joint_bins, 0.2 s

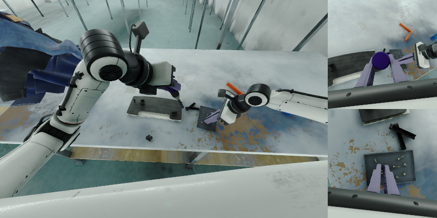R joints 55 74 -76 118 74 -58 -8, 412 -274 18, 21 26 -94, 78 -62 0, 9. L joints 54 11 -47 123 45 -97 58, 442 -70 248, 44 -54 -71, -43 -83 36, 37. Torso joints 328. Base. Head -6 54. Camera 143 -8 528, 58 -6 -81, -10 -99 0

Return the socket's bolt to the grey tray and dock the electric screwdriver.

129 130 129 130 130 127 128 33 128 128 128 128 128 128 128 0 128 128 128 128 128 128
